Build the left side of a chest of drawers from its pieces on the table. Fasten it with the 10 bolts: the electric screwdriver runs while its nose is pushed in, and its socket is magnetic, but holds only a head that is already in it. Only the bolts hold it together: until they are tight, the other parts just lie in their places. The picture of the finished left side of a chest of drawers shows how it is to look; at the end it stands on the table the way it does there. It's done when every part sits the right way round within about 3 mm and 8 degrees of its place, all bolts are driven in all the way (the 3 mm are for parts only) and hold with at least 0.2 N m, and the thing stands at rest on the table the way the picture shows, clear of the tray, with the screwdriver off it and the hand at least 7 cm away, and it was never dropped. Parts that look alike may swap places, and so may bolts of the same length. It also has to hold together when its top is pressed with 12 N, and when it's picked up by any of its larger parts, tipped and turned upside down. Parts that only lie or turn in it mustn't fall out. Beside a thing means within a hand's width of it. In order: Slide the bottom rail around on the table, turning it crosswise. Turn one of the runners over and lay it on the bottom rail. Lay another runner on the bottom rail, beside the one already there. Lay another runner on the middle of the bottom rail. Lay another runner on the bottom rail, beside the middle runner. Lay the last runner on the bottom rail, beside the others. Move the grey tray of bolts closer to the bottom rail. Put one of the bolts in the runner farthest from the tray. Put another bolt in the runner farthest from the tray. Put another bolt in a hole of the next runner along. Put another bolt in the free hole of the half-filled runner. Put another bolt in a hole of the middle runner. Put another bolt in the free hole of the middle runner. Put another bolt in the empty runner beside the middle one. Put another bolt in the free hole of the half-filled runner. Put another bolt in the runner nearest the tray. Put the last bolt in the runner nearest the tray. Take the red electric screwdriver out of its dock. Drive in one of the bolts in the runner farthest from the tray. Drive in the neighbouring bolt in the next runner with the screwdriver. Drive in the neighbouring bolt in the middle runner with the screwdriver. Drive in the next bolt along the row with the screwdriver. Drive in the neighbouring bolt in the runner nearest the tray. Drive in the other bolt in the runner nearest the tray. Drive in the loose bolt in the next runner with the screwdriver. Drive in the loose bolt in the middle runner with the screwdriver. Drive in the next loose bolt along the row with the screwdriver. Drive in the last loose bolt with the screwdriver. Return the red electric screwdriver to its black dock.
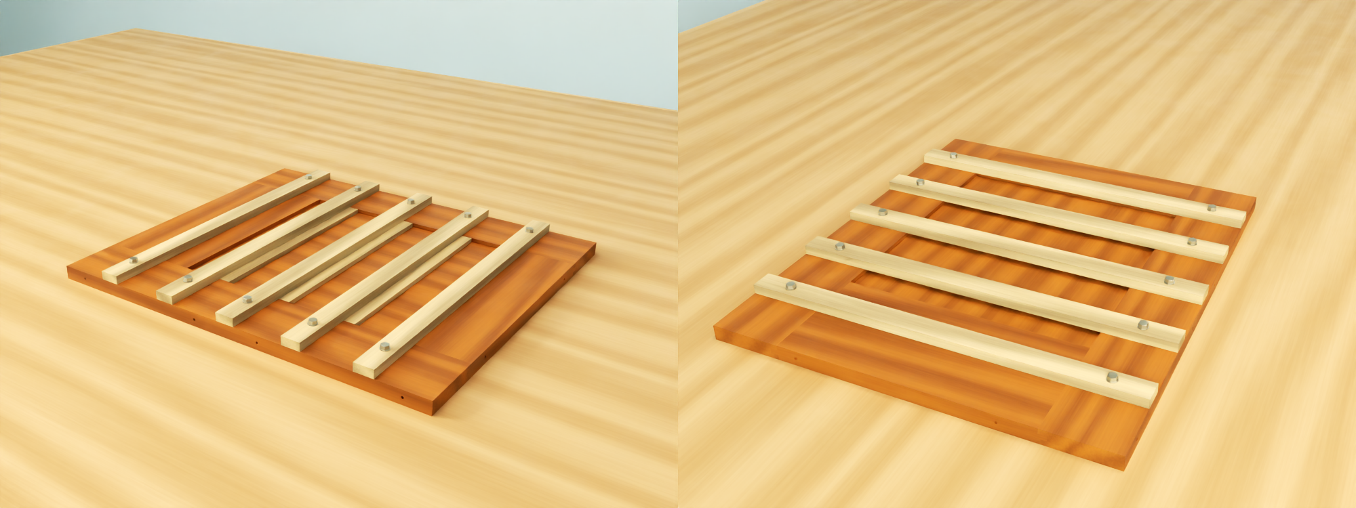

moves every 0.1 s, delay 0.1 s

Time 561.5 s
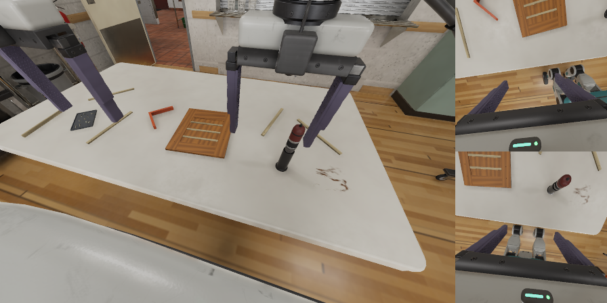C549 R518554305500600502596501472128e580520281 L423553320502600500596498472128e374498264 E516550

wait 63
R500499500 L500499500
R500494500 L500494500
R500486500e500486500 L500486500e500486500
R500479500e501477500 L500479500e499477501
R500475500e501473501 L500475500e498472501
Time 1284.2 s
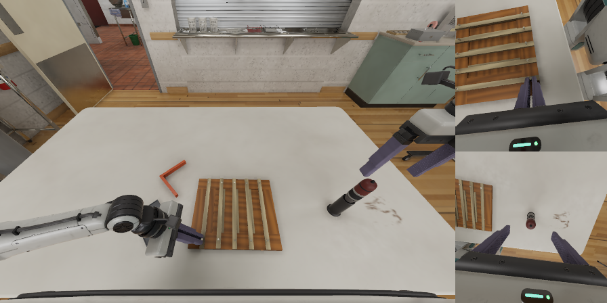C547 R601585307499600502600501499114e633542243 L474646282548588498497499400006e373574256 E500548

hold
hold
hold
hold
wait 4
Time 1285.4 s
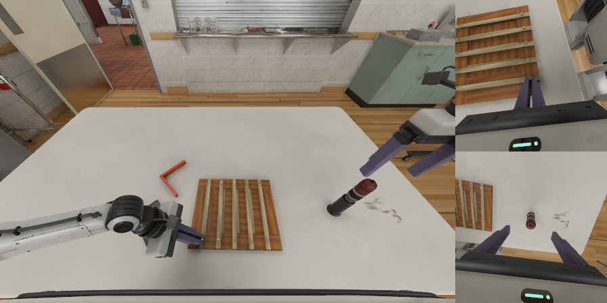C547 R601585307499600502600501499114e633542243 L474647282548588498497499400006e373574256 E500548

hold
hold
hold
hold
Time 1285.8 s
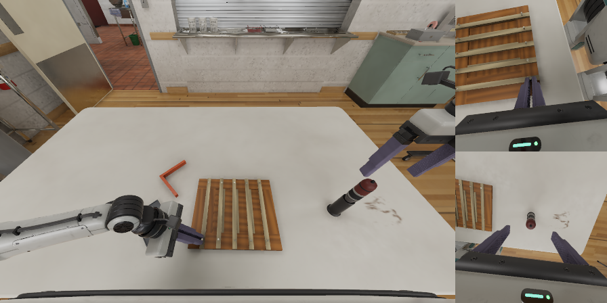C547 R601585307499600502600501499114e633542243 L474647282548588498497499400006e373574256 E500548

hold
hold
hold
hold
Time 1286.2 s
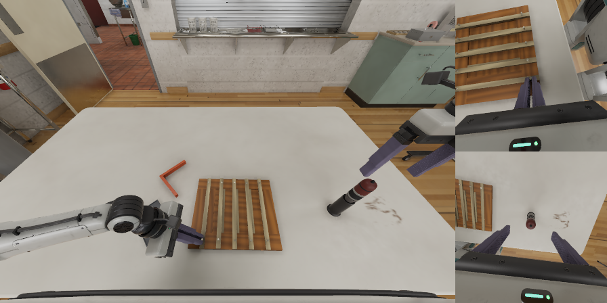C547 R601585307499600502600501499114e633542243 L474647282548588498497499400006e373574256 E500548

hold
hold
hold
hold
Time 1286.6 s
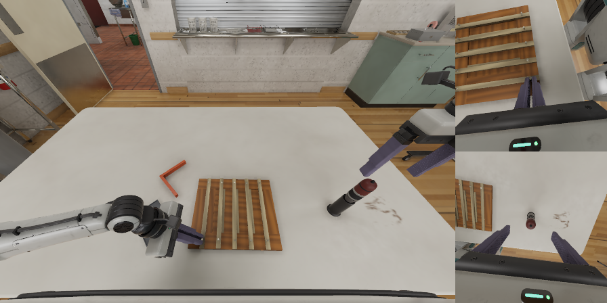C547 R601585307499600502600501499114e633542243 L474647282548588498497499400006e373574256 E500548

hold
hold
hold
hold
hold
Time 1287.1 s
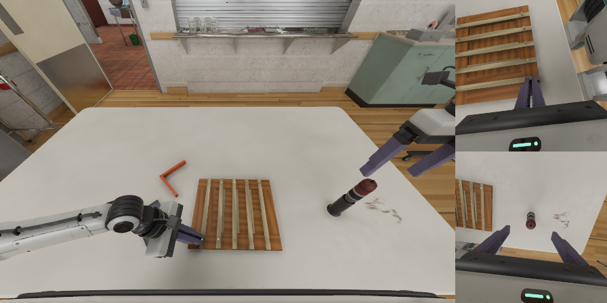C547 R601585307499600502600501499114e633542243 L474647282548588498497499400006e373574256 E500548

hold
hold
hold
hold
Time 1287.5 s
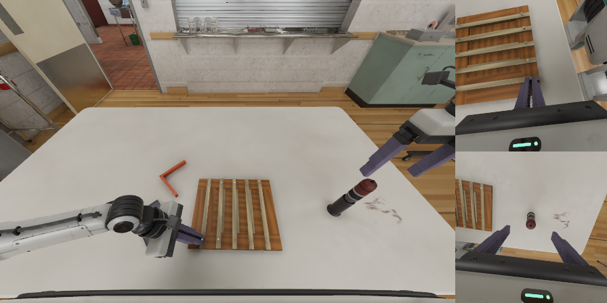C547 R601585307499600502600501499114e633542243 L474647282548588498497499400006e373574256 E500548

hold
hold
hold
hold
hold
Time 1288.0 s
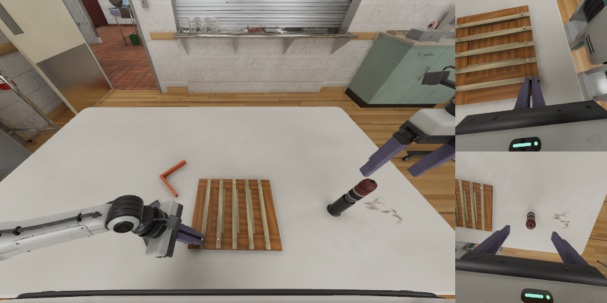C547 R601585307499600502600501499114e633542243 L474647282548588498497499400006e373574256 E500548

hold
hold
hold
hold
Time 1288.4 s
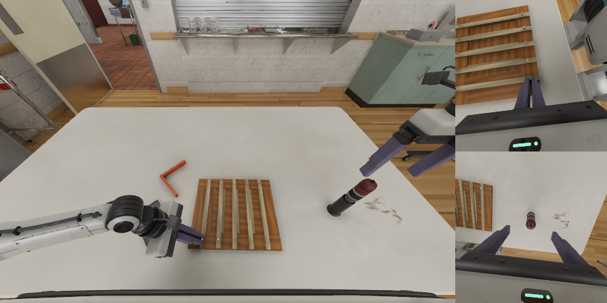C547 R601585307499600502600501499114e633542243 L474647282548588498497499400006e373574256 E500548

hold
hold
hold
hold
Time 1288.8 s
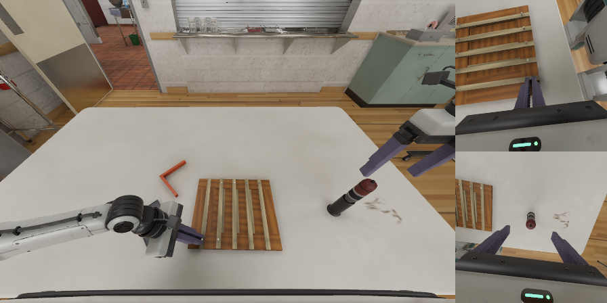C547 R601585307499600502600501499114e633542243 L474647282548588498497499400006e373574256 E500548

hold
hold
hold
hold
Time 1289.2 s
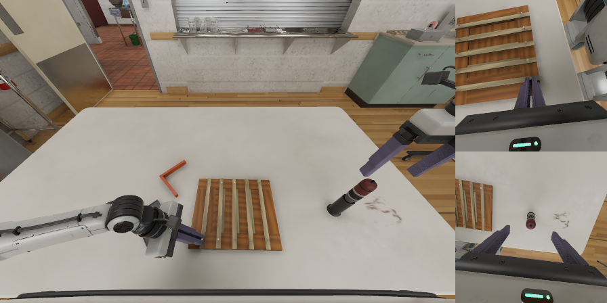C547 R601585307499600502600501499114e633542243 L474647282548588498497499400006e373574256 E500548

hold
hold
hold
hold
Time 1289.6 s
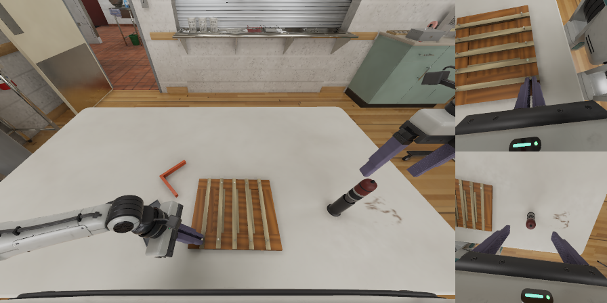C547 R601585307499600502600501499114e633542243 L474647282548588498497499400006e373574256 E500548

hold
hold
hold
hold
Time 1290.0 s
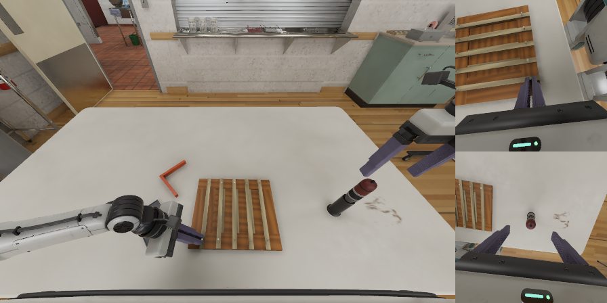C547 R601585307499600502600501499114e633542243 L474647282548588498497499400006e373574256 E500548

hold
hold
hold
hold
hold
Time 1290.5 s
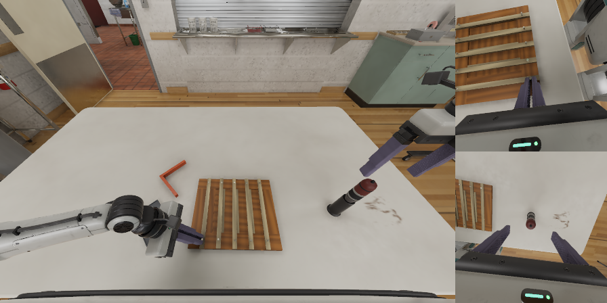C547 R601585307499600502600501499114e633542243 L474647282548588498497499400006e373574256 E500548

hold
hold
hold
hold
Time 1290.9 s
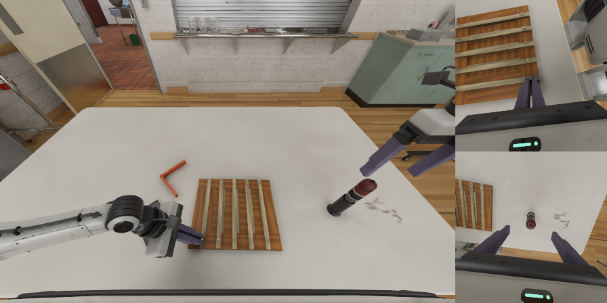C547 R601585307499600502600501499114e633542243 L474647282548588498497499400006e373574256 E500548

hold
hold
hold
hold
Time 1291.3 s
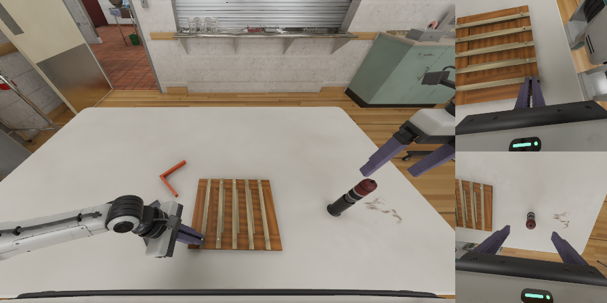C547 R601585307499600502600501499114e633542243 L474647282548588498497499400006e373574256 E500548

hold
hold
hold
hold
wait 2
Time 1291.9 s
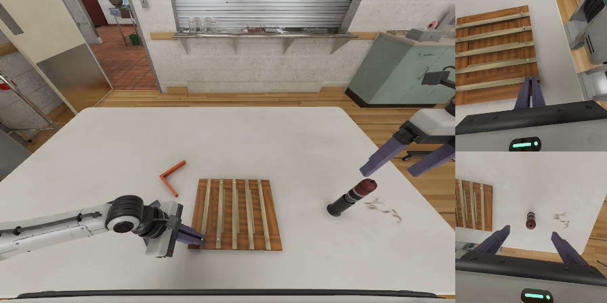C547 R601585307499600502600501499114e633542243 L474647282548588498497499400006e373574256 E500548

hold
hold
hold
hold
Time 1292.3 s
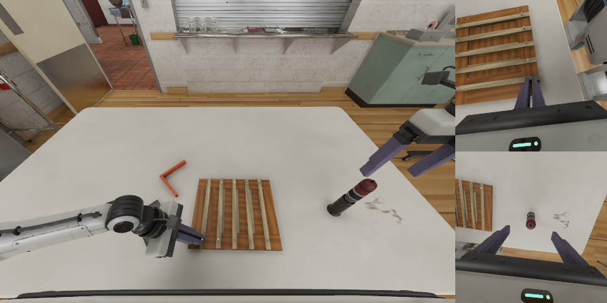C547 R601585307499600502600501499114e633542243 L474647282548588498497499400006e373574256 E500548

hold
hold
hold
hold
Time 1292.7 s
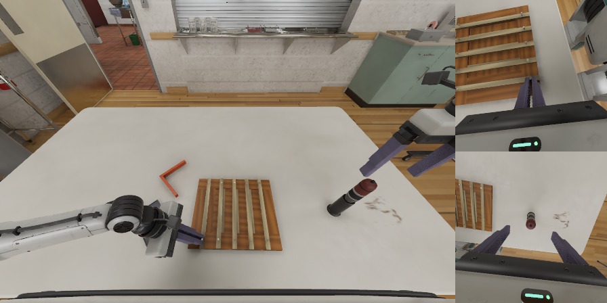C547 R601585307499600502600501499114e633542243 L474647282548588498497499400006e373574256 E500548

hold
hold
hold
hold
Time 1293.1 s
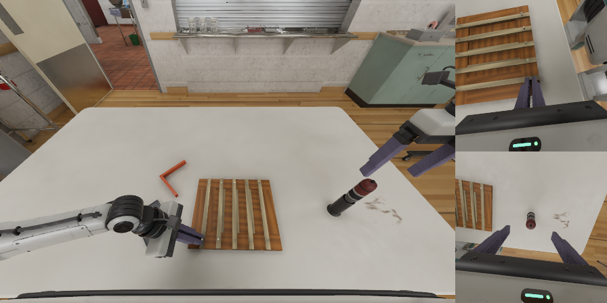C547 R601585307499600502600501499114e633542243 L474647282548588498497499400006e373574256 E500548

hold
hold
hold
hold
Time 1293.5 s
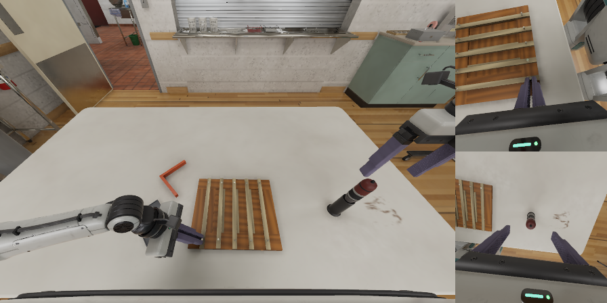C547 R601585307499600502600501499114e633542243 L474647282548588498497499400006e373574256 E500548

hold
hold
hold
hold
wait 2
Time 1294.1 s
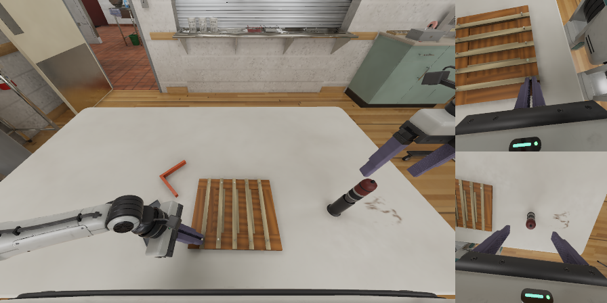C547 R601585307499600502600501499114e633542243 L474647282548588498497499400006e373574256 E500548

hold
hold
hold
hold
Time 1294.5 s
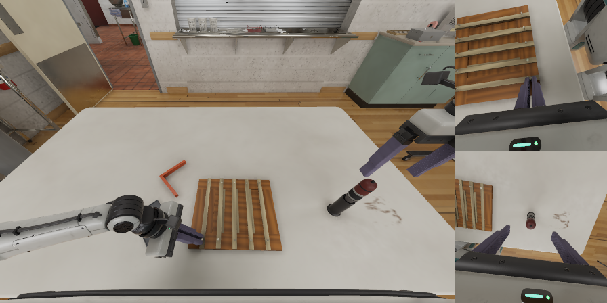C547 R601585307499600502600501499114e633542243 L474647282548588498497499400006e373574256 E500548

hold
hold
hold
hold
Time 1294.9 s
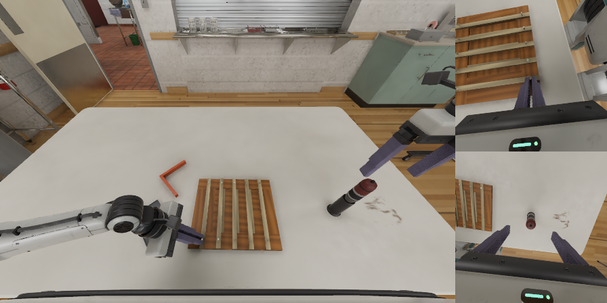C547 R601585307499600502600501499114e633542243 L474647282548588498497499400006e373574256 E500548

hold
hold
hold
L500501500500500500515
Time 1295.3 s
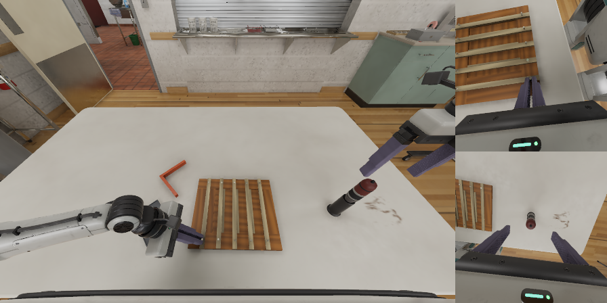C547 R601585307499600502600501499114e633542243 L474647282548588498497499400006e373574256 E500548

L500502500500500500506
hold
hold
hold
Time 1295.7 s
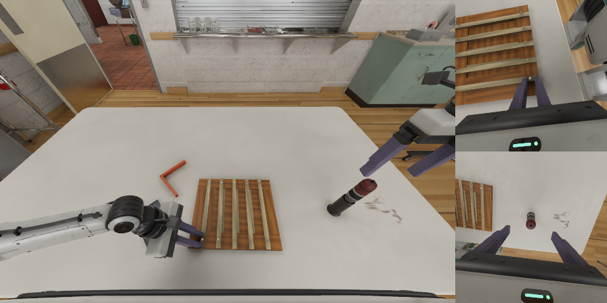C547 R601585307499600502600501499114e633542243 L474647282548588498497499400017e373574256 E500548

hold
R500500500500500500460
R500503500500500500460 L500497500
R500506501500500500460 L500494500
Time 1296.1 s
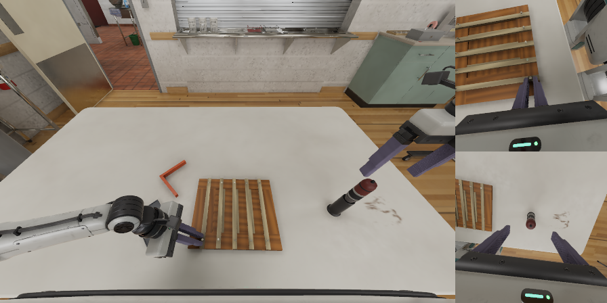C547 R601585307499600502600501499114e633542243 L474647282548588498497499400012e373574256 E500548

R500512502 L501488503500500499500
R499518502 L502484508500500497500
R499524501500500500460 L503485517500500495500
R499527501500500500479 L504488524500500493500
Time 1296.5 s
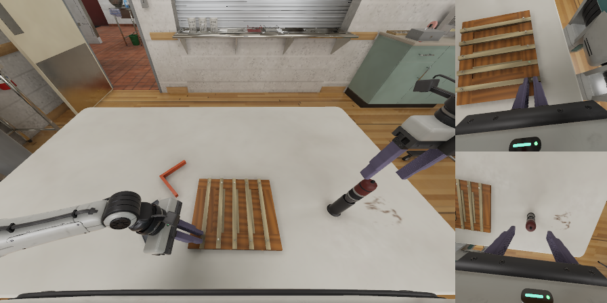C547 R601590307499600501600501499075e633542243 L474642284550587498497499400012e372572256 E500548

R500531501 L505492531500500491500
R500532501 L506496535500500489488
R500531500 L506499536500500489500
R500529500 L505503534500499490500
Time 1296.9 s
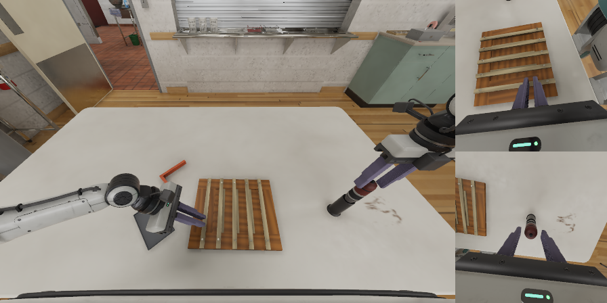C547 R601605308499600501600501499054e633544241 L476639299562578498497499400012e373572259 E500548

R500526500 L504507527500499492500
R500523501 L503511519500500494500
R500518500 L502511510
R500513500 L500510503
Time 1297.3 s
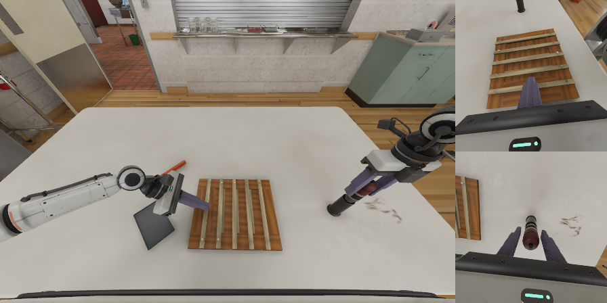C547 R601615308499600501600501499054e633545241 L478642309570571497497499400000e376575261 E500548

R500509500 L500508500501499500500
R500506500 L500507500
L500506500
L499506499
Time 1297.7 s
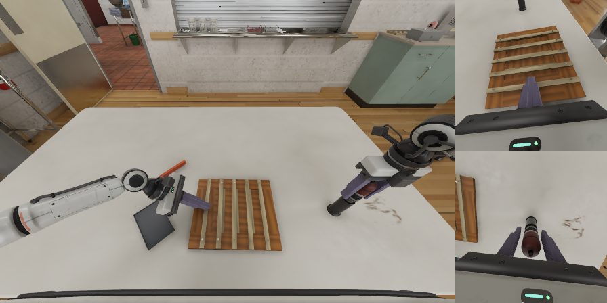C547 R601619308499600501600501499054e633546241 L478645310571571498497500400000e377577261 E500548

L499507499
hold
hold
R500500500
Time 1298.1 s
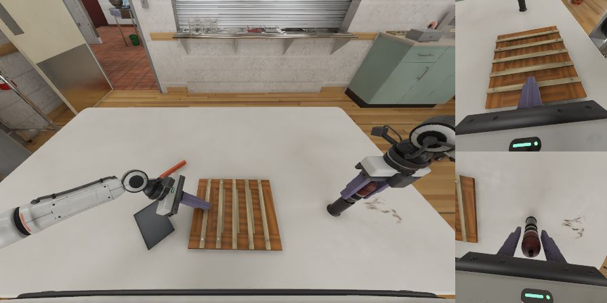C547 R601619308499600501600501499054e633546241 L478645310572570499498500400000e377578261 E500548

hold
hold
hold
hold
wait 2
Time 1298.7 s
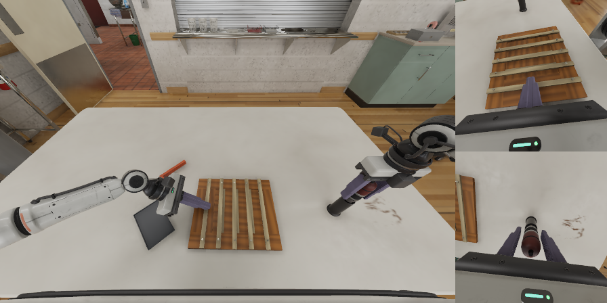C547 R601619308499600501600501499054e633546241 L478645310572570499498501400000e377578261 E500548

hold
hold
hold
hold
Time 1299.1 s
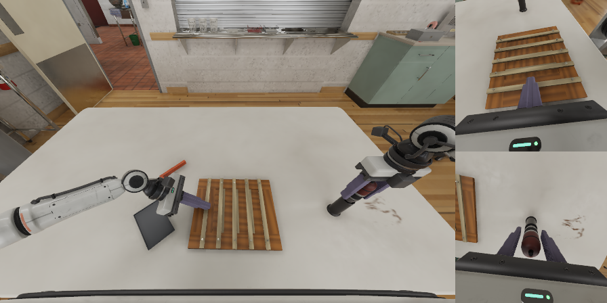C547 R601619308499600501600501499054e633546241 L478645310572570499498501400000e377578261 E500548

hold
hold
hold
hold
hold
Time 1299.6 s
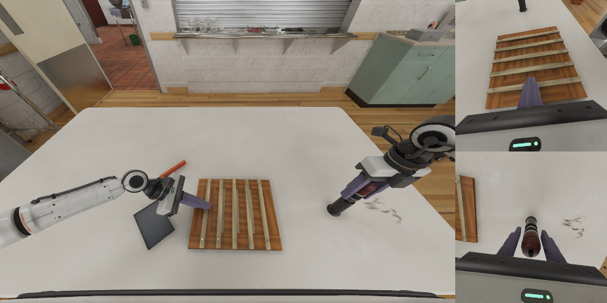C547 R601619308499600501600501499054e633546241 L478645310572570499498501400000e377578261 E500548

hold
hold
hold
hold
